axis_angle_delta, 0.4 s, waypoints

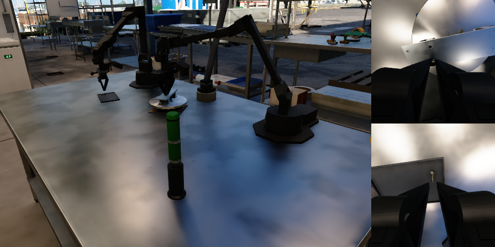R 350 -436 40, 0 0 -100, -33 -94 0, 12. L 259 19 95, -1 1 -100, -95 -32 1, 8. Camera 915 945 438, -58 -71 -40, -77 64 -3

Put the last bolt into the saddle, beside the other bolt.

right position: 0.4 -0.1 -2.5; rotation: 0.09 -0.61 0.78 0.5; gripper: 1.2
left gripper: 0.0
